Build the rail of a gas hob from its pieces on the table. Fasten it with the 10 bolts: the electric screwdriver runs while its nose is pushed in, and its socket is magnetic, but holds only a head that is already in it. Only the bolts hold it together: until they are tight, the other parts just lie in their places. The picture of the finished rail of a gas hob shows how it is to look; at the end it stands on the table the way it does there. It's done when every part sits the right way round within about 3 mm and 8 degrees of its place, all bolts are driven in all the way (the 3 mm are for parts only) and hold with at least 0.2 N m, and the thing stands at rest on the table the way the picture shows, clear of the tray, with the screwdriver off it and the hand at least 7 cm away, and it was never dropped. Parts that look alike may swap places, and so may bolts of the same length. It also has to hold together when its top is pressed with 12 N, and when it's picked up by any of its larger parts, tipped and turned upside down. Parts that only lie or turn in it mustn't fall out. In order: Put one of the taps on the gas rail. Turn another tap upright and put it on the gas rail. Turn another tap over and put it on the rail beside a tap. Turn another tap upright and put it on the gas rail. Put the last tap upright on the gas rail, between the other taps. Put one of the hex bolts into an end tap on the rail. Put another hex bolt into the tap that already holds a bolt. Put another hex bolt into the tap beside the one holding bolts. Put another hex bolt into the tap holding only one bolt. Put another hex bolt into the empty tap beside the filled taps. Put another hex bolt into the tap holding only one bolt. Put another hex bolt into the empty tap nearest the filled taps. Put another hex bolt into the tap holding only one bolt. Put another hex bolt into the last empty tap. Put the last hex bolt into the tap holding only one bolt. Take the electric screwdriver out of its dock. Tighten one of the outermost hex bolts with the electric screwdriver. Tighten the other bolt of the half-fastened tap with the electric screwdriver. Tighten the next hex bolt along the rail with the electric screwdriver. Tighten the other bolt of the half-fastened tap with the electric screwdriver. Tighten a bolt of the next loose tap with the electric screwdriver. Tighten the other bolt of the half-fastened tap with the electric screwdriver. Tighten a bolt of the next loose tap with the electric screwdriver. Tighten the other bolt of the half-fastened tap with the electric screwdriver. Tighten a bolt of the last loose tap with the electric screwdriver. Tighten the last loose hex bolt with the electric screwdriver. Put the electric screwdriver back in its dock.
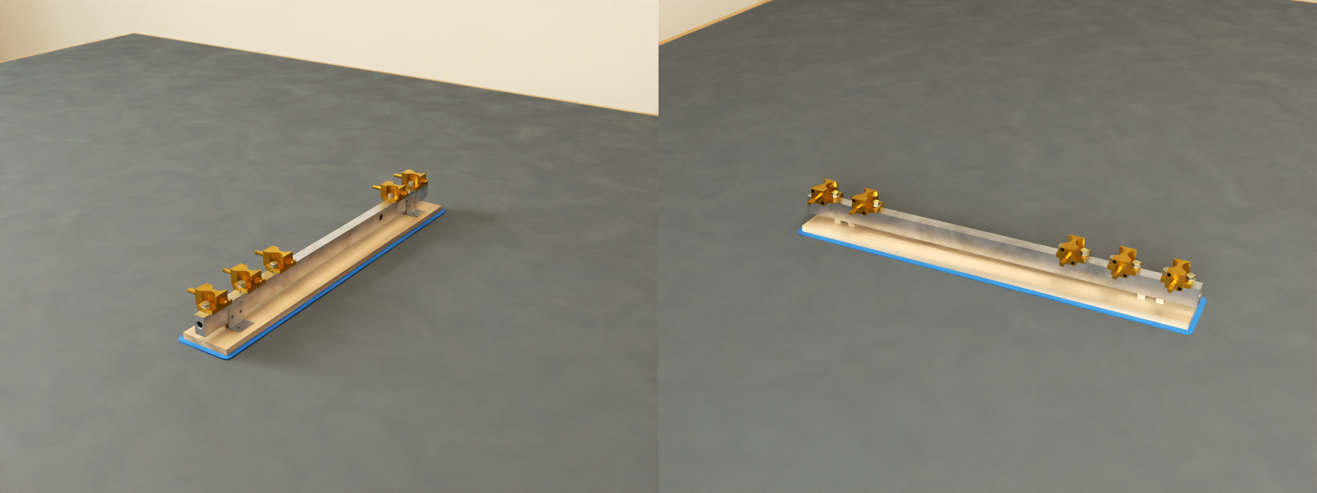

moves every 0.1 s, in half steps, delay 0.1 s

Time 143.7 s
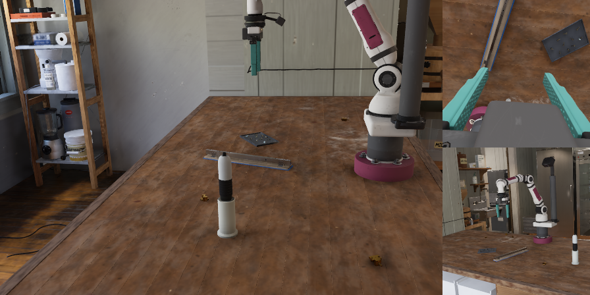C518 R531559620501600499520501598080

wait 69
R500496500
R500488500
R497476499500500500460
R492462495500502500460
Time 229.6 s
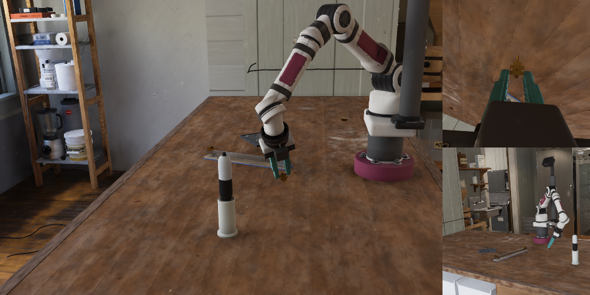C518 R542616539517582554404525491021

R461490580538504516500
R462494579538504516500
R462496579540504515500
R464498577538502516500
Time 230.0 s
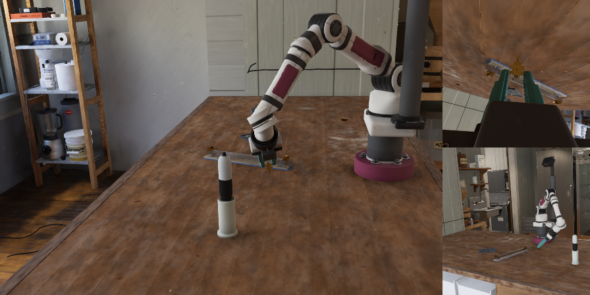C518 R534614555511567574401516500021

R466500576540500517500
R467502568537498517500
R471506559531498516500
R478520540522498512500
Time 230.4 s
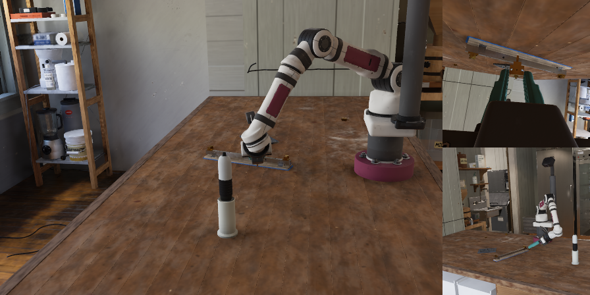C518 R527614570506547588400504504021

R487536520512498507500
R494544506
R499542498
R498528494
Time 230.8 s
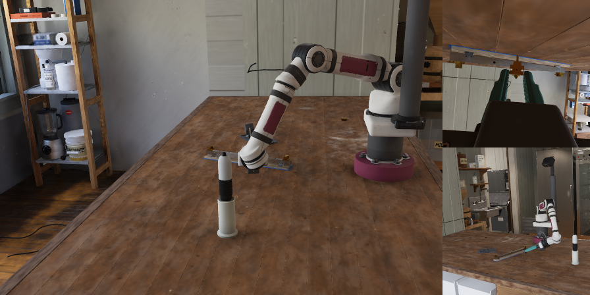C518 R524621574503540592400500504021

R499514491500500500500
R501508490
R501506490
R499506491
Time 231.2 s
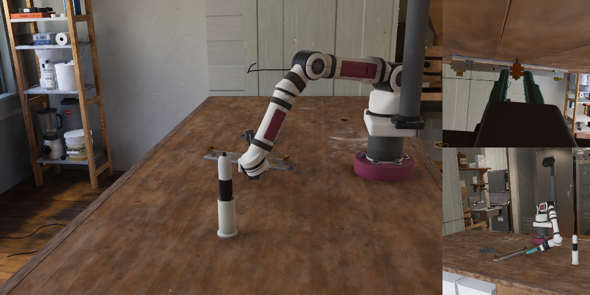C518 R524624572503539592400500504021

R499506491
R500508493
R500508493
R500508493
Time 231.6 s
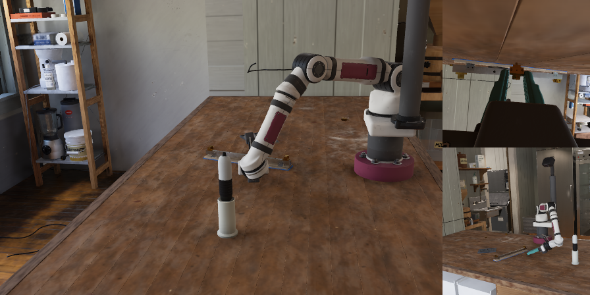C518 R524626570504540592400500504021

R500508493
R498508494
R500510496
R501508497
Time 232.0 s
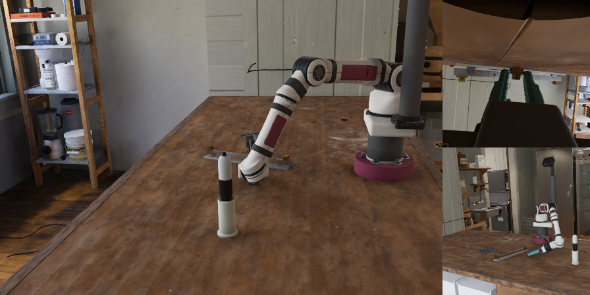C518 R524627569504540592400500504021

R501504497
R501502497
hold
hold
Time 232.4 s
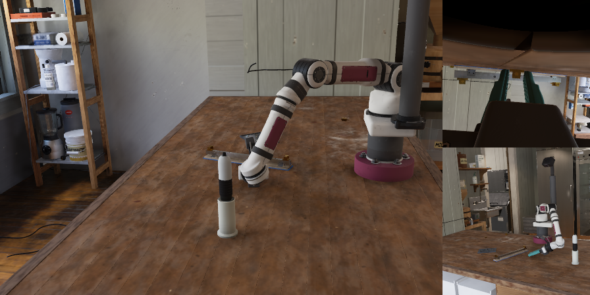C518 R524628568503540592400500504021

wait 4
R500500500500500500510
hold
R500498500
hold
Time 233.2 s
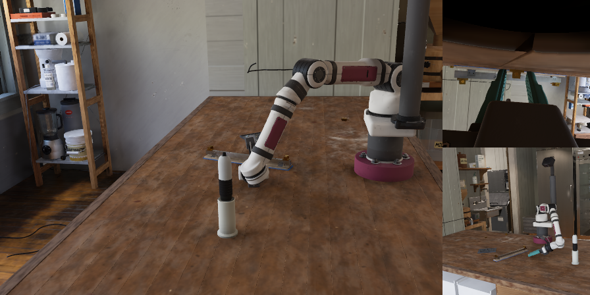C518 R524628568503540592400500504031

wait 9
R500498500
R500488500
R500476500500500500503
R501462502499500498500
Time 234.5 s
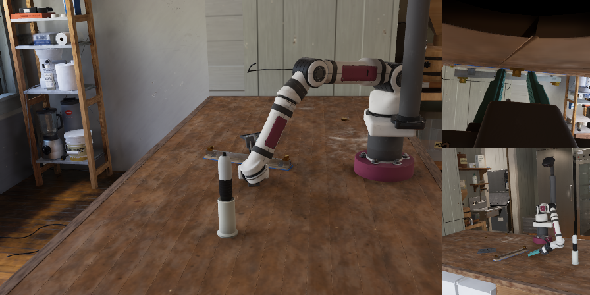C518 R524627568503540592400500504031

R504456502495502496500
R510468508488504489495
R515488516479506482500
R519502519473506479500
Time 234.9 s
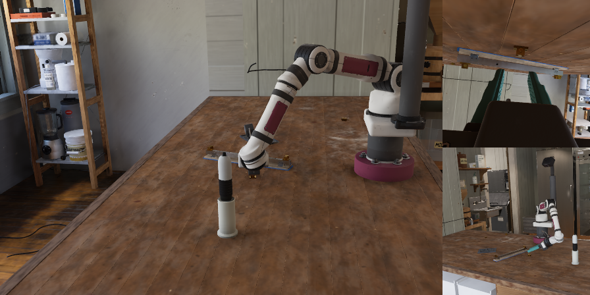C518 R525620569506544590400503505034

R521508515470506479500
R523512509467506481500
R519514504466506484500
R517514501464506488500
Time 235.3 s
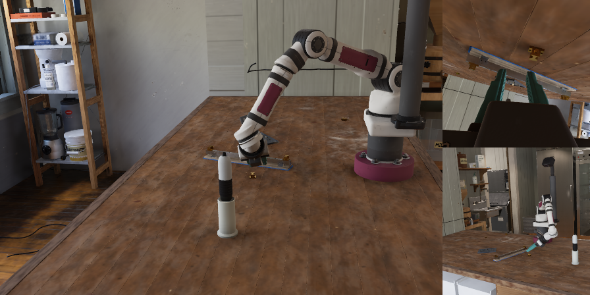C518 R529621572516560578402519506029

R518514498462506489500
R516512495461506491500
R512510492462506496500
R505508490462506500500
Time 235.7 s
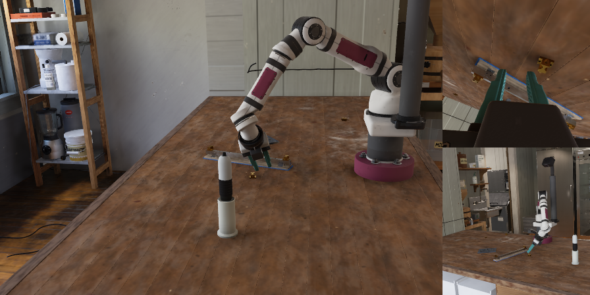C518 R533624572525577559404528503029

R500504488462506503500
R494502487462506508500
R490500488464506511500
R484496489465506515500
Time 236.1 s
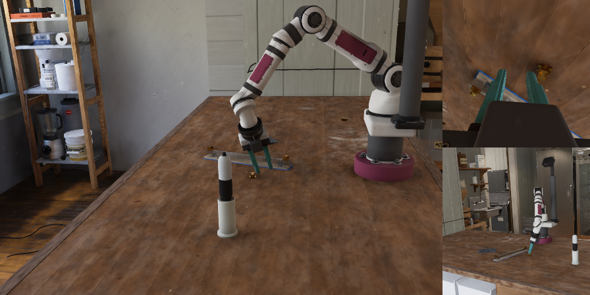C518 R533625570524590535403526500029

R479494490467506519500
R475494494471506521500
R473494498475506521500
R476496503483506518500
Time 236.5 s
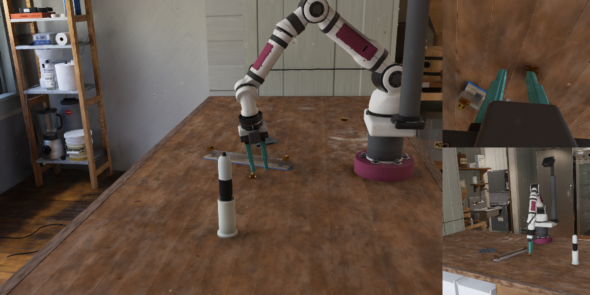C518 R529624568513598512401513499029

R479500504488506515500
R486504504492504510500
R489506502495502508500
R494508502
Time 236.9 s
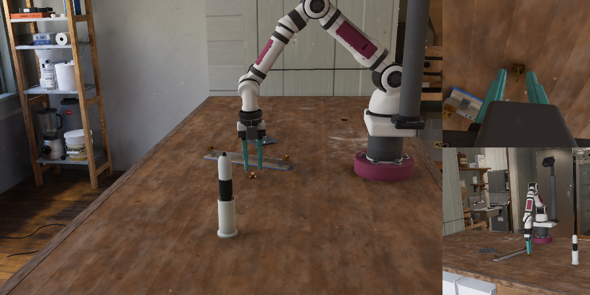C518 R525624569503600502400503502029

R496508500
hold
R500502500
hold
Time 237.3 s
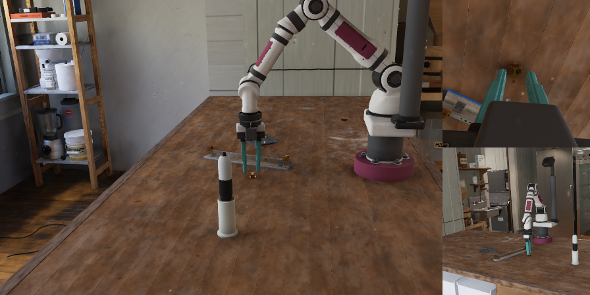C518 R524625569501600501400501503029

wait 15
R500500500500500500490
R502504499500502500500
R501510497
R501514497500502500500
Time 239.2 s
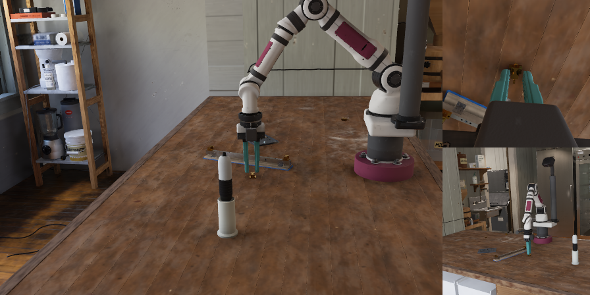C518 R524626569501600501400501503019

R502512499
R503510501
R500508500
R500506500
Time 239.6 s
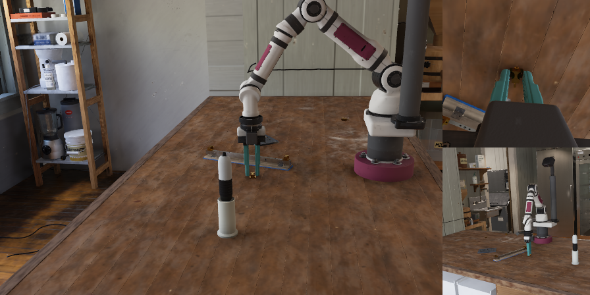C518 R524629569501600501400501504019

hold
hold
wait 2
R500500500498500501494
hold
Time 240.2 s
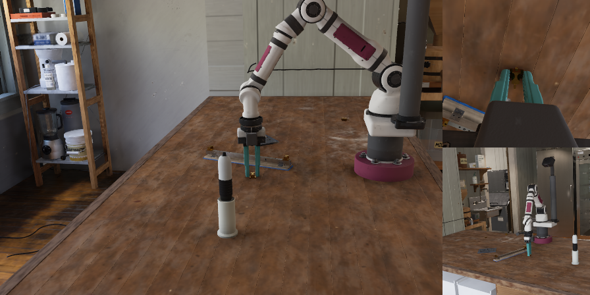C518 R524629569501600501400501504019

R500500500500500500494
R500500500500500500496
hold
R500498500500500500496
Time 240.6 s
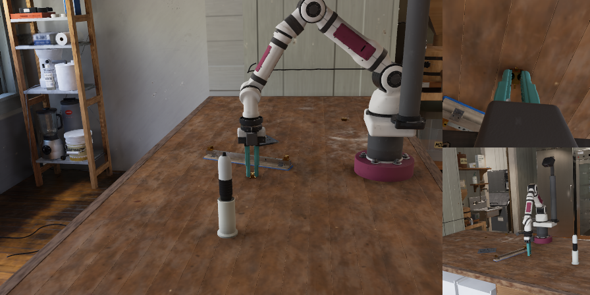C518 R524629569501600501400501504012

R500498500500500500497
hold
R500500500500500500496
R500496500500500500504
R500490500
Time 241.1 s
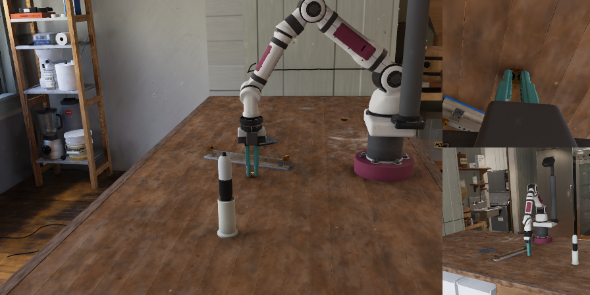C518 R524629569500600501400500504011

R502484499
R500482500
R500484500
R498486501
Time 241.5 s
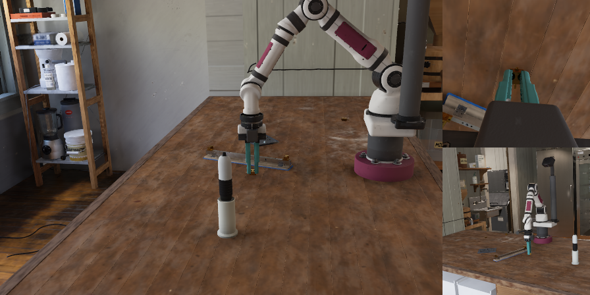C518 R524626569500600501400500504011

R498490501
hold
R500498500
hold
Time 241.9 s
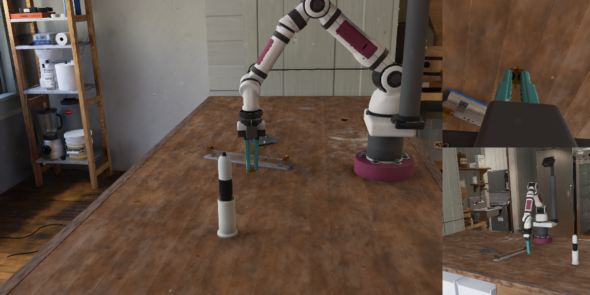C518 R524624569500600500400500504011

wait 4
R501492502500502500500
R502482506
R508472516499508498500
R518466529497514499500
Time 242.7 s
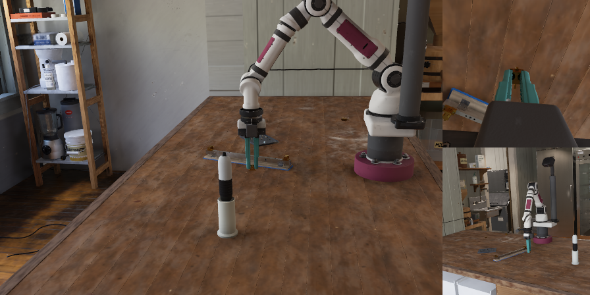C518 R524622569500600500400500505011

R530464543496520500500
R537466555496526500500
R547472563494532499500
R556480566494534499500
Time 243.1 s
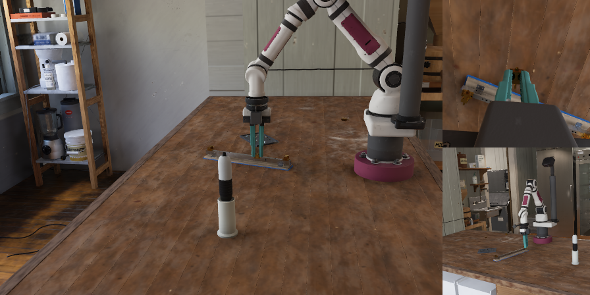C518 R530615577499600497402500518011

R554490558496532500500
R546500546497530499500
R535512532497522499500
R527520523497516499500
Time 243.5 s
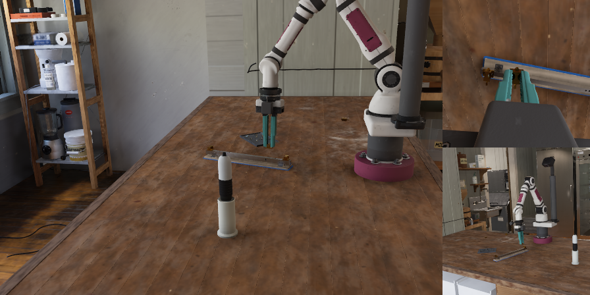C518 R540612589497600493408500540011

R517524513
R508522505502504499500
R504516500502502499500
R503510501
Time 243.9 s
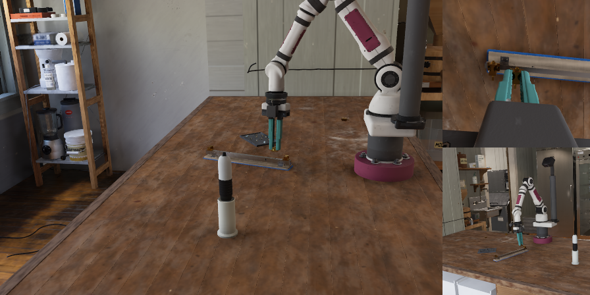C518 R544617592497600492412501547011

hold
R500502500
hold
hold
hold
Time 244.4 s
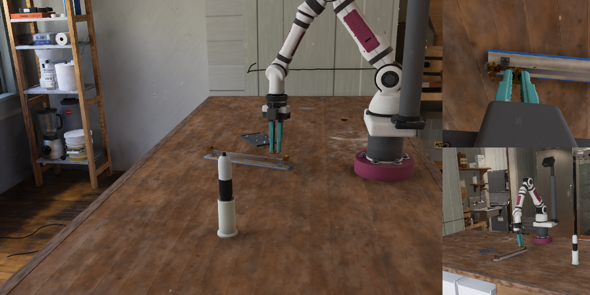C518 R544618592497600493412501548011

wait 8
R498502501
R499504503
R499506503
R501506502
R501508502
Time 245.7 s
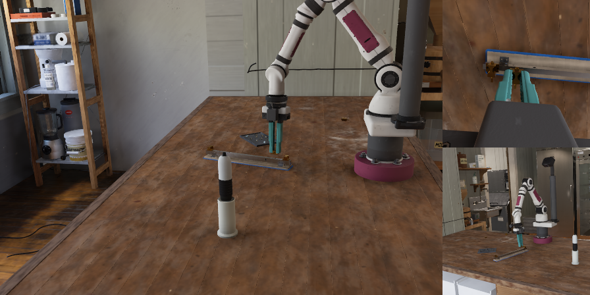C518 R544619592497600493412501547011

R503510501
R502510499
R500510500
R498508501
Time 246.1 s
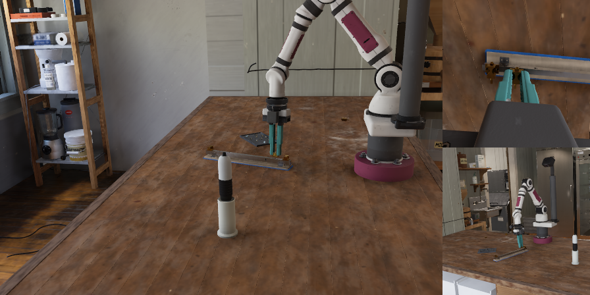C518 R544621592497600493412501548011

R498506501
R500504500
R500506500
hold
